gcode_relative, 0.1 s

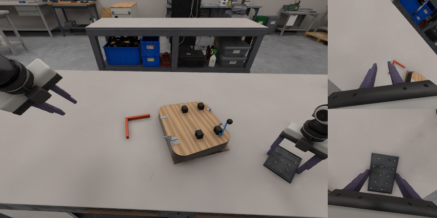R 477 -477 14, 0 0 -100, -73 -68 0, 96. L 511 335 254, 53 4 -85, 70 -58 41, 40. Base. Camera 155 2 558, 75 2 -66, 3 -100 0

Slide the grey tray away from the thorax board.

T1 G91 G1 X-0.4 Y-0.5 Z2.6 A-0.2 B0.0 C-0.5 S79.6
